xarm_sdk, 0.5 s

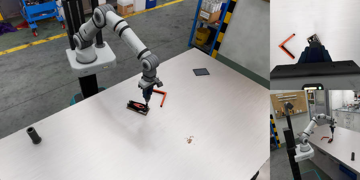R 668 214 187, 0 0 -100, 26 -97 0, 34. Base. Camera 1333 -184 979, -64 31 -70, 41 91 2
arm.set_servo_cartesian([668.2, 214.4, 187.5, 180.0, 0.0, 15.0])
arm.set_gripper_position(266)
base.move(0.0, 0.0, 0.0)

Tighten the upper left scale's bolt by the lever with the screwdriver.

arm.set_servo_cartesian([667.9, 214.7, 187.7, 180.0, -0.1, 14.9])
arm.set_gripper_position(0)
base.move(-0.2, 0.0, 0.0)
